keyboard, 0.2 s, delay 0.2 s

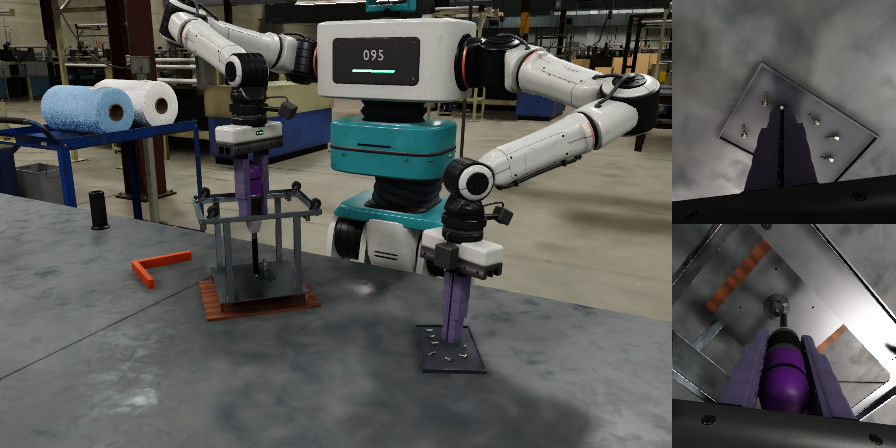R -156 288 1045, 0 100 0, -59 0 -81, 33. L 192 443 853, -4 100 -3, 62 0 -78, 2. Base. Camera 459, 0 29 96, 100 0 0

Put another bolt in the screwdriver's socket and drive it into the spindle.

R> d1 f4 x10 L> a1 r11 w1 x2
